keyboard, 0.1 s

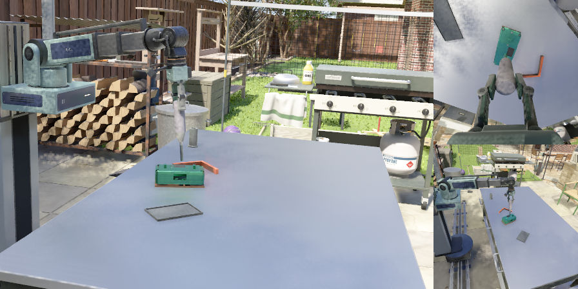R -114 277 1752, 10 100 1, -43 3 90, 37. Base. Camera 555, 1 23 97, 100 -5 0

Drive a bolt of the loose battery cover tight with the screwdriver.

> a1 r1 j1 x10
